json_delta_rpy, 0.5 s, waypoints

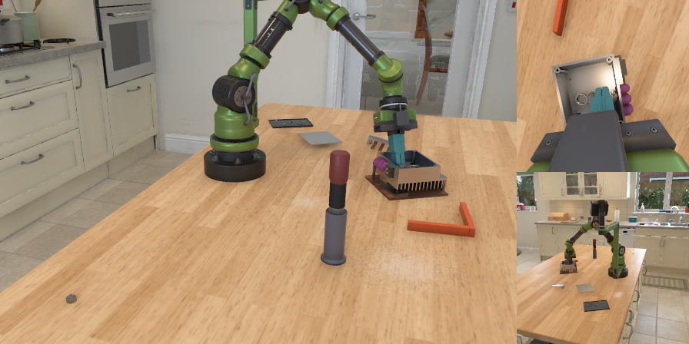R 425 31 72, 20 -36 -91, -88 -48 0, 1. Camera 464 -1164 485, -30 88 -36, 95 32 0

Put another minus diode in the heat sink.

{"arm": {"position": {"x": -0.6, "y": 1.1, "z": -3.0}, "rotation": {"roll": -0.1, "pitch": 0.1, "yaw": -0.6}, "grip": 0.03}}
